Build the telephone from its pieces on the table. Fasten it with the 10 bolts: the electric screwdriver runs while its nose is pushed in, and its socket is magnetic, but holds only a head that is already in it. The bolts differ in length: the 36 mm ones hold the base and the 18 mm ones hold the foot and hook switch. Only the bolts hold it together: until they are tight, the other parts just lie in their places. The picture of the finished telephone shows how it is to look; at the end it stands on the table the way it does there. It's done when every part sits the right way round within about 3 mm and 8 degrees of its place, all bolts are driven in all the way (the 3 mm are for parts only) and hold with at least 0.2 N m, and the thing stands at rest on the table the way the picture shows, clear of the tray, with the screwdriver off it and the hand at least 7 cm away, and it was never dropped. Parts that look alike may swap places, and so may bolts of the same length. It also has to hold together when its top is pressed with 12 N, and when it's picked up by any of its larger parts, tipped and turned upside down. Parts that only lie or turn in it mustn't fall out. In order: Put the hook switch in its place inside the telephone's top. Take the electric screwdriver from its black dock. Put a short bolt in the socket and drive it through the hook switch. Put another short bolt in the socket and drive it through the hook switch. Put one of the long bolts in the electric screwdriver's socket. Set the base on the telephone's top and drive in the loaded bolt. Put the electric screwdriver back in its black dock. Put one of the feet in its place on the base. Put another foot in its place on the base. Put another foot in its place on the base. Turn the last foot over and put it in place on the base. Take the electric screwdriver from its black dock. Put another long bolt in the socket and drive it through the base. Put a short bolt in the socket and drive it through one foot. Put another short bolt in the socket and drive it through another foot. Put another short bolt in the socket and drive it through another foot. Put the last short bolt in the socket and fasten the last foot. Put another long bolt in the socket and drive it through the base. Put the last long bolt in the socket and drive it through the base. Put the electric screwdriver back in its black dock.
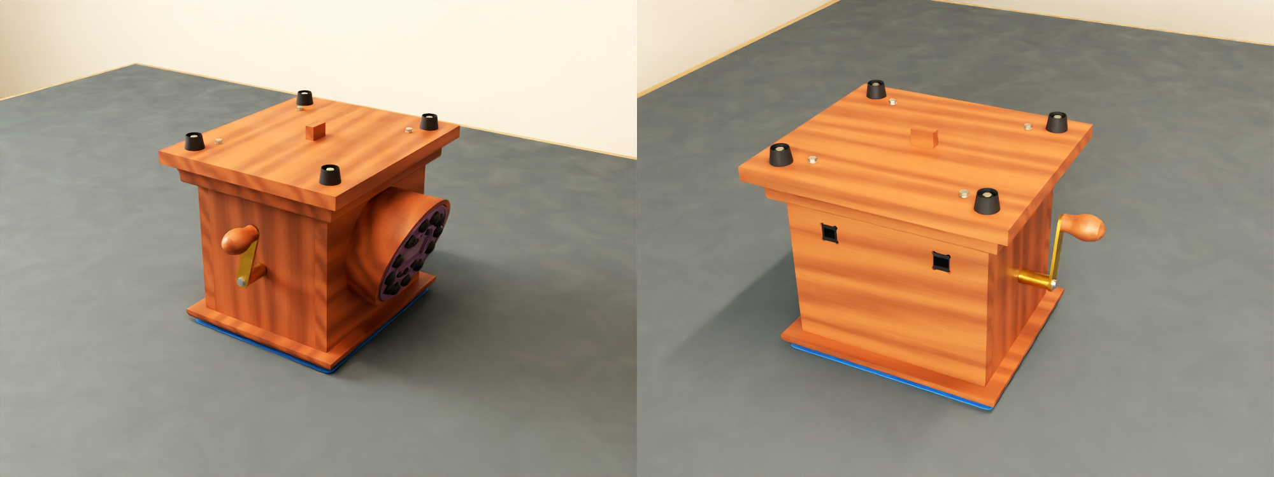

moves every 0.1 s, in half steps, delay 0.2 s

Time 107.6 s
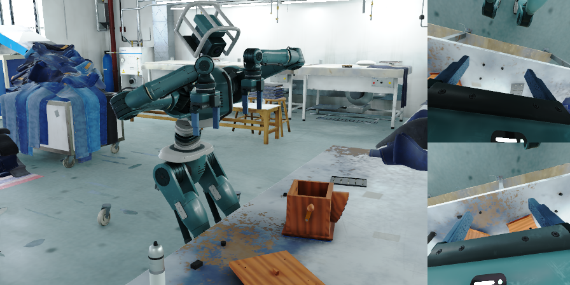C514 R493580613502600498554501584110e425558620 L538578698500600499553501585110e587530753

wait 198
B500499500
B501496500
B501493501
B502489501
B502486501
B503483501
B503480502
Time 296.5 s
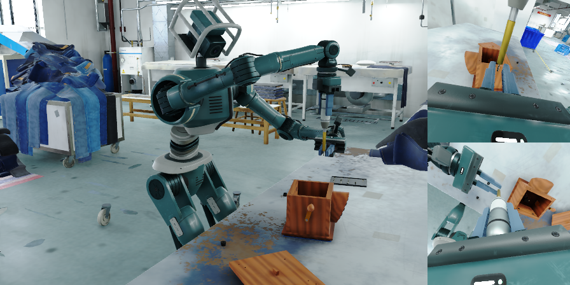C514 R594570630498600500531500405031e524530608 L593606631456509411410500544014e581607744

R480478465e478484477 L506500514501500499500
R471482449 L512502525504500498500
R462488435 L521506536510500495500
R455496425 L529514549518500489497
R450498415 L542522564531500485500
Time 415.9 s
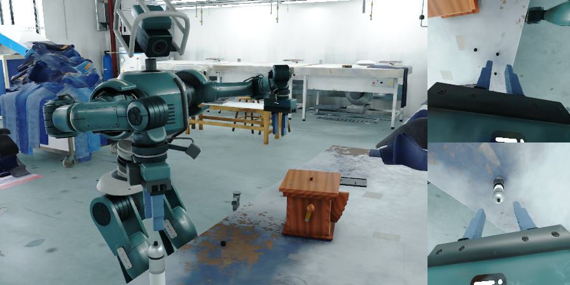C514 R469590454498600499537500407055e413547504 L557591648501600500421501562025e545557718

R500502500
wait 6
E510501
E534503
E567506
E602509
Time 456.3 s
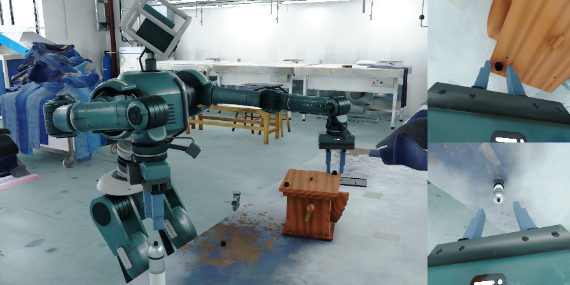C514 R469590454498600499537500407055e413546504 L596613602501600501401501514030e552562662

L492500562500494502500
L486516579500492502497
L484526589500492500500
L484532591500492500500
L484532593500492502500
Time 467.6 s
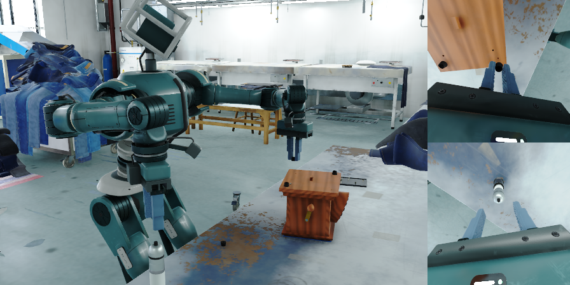C514 R469590454498600499537500407055e413547504 L565605613501600500421501561015e554564685

hold
hold
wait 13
L500506500
L500516500
L500528502
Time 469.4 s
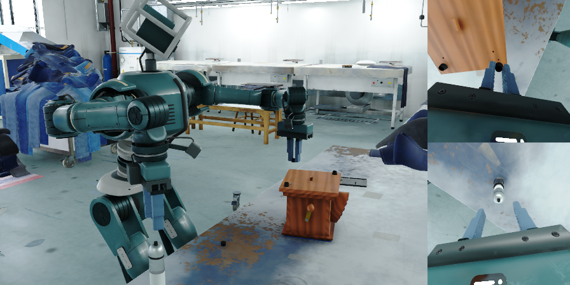C514 R469590454498600499537500407055e413547504 L565606613501600500421501562015e554565685

L500534502
L500530502
L502522502
L502514500
L500510500
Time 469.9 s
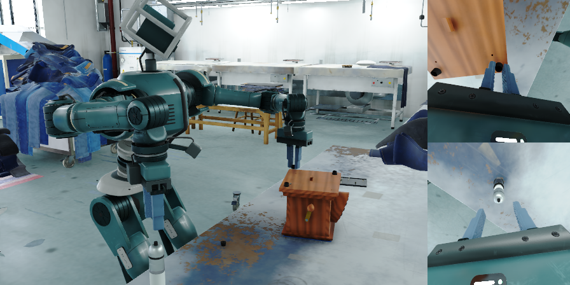C514 R469590454498600499537500407055e413547504 L565613613501600500421501562015e554567686

hold
hold
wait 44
E493501
E472504
E440509
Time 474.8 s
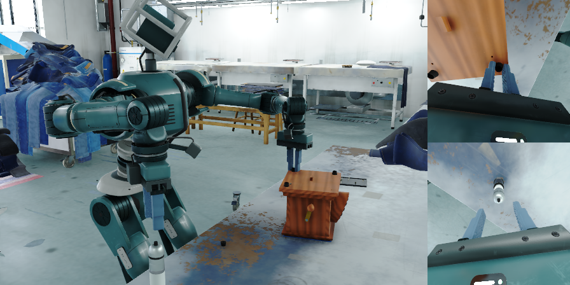C514 R469590454498600499537500407055e413547504 L565615613501600500421501562015e554568686

E405515
E376519
E358522
E352522
E359521
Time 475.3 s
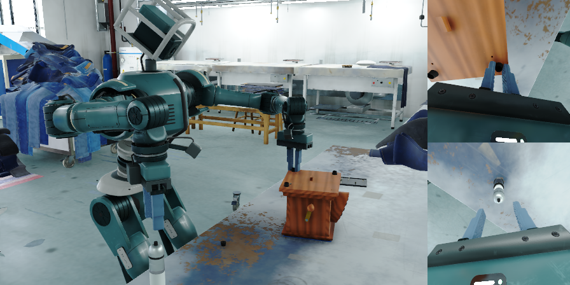C514 R469590454498600499537500407055e413547504 L565615613501600500421501562015e554568686

E379518
E410513
hold
hold
hold
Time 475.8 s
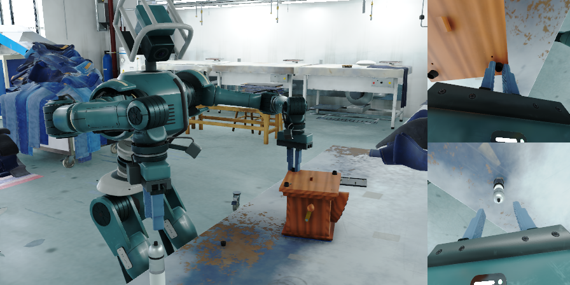C514 R469590454498600499537500407055e413547504 L565615613501600500421501562015e554568686

hold
hold
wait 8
L500504500500500500515
hold
hold
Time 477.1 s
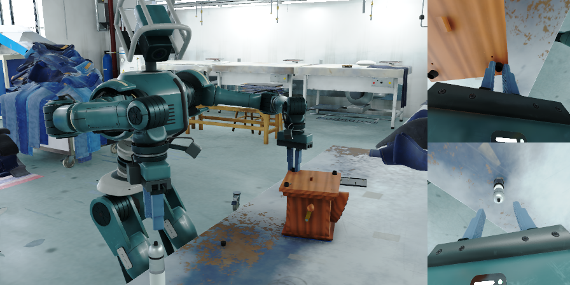C514 R469590454498600499537500407055e413547504 L565615613501600500421501562015e554568686

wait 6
L500498500
hold
L500490500
L500482500
L498472496
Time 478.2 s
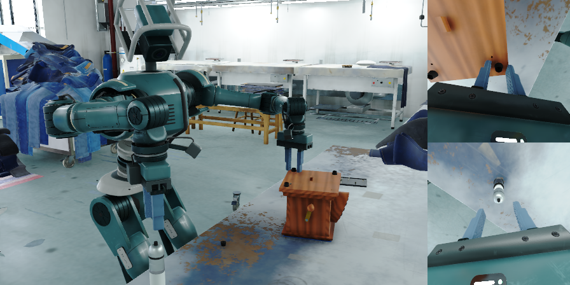C514 R469590454498600499537500407055e413547504 L565615613501600500421501562030e554568686

L490468490500500500505
L478462478500502500500e504476481
Re500492500 L464462467500506500500
L448468454500510500497
L436478442500514500500
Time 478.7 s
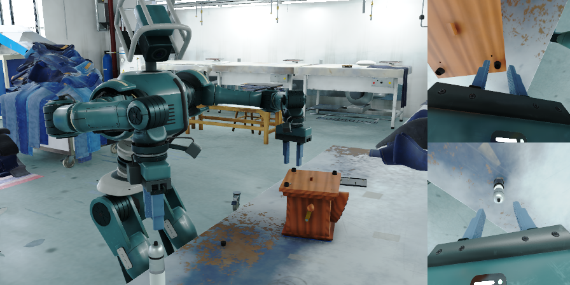C514 R469590454498600499537500407055e413547504 L563608611501600500422501562035e554565684

L432488438500518500500
L430494437500520500500
L425498433500522500500e489482431
Re500500500 L423500430500524500500
L426500429500524500500e480484423
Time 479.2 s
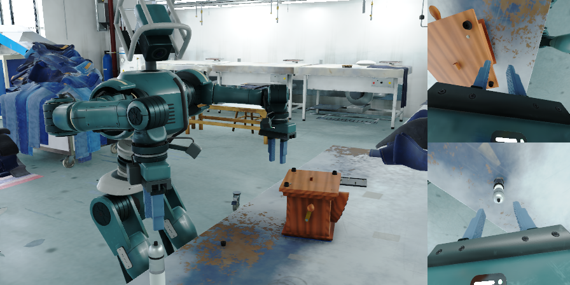C514 R469591454498600499537500407055e413546504 L547602597501600500431501572032e554562669

L426502432499522502500
L425496431499524502500
L419502432500524500500
L423510434500522500500
L431522439500518500500
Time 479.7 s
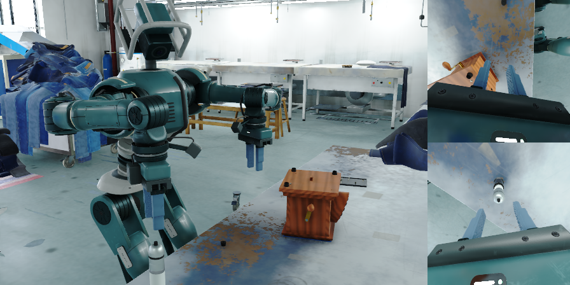C514 R469590454498600499537500407055e413545504 L527602579501600500448501585032e548558649

L446538450497514501500
L459554460497510501500
L469576473500506500500
L479590481500504500500
L483596485
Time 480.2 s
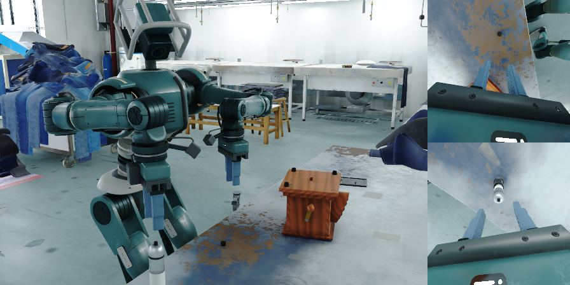C514 R469590454498600499537500407055e413545504 L511610564501600499461501592032e538561633

L485592489
L489588491e481558493
L491582492
L493568496
L497548498
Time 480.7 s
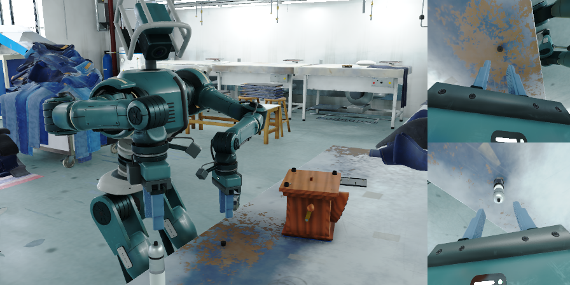C514 R469590454498600499537500407055e413545504 L507634560501600500463501593032e532573629

L500532500
L501520498
L501510498
hold
L500500500
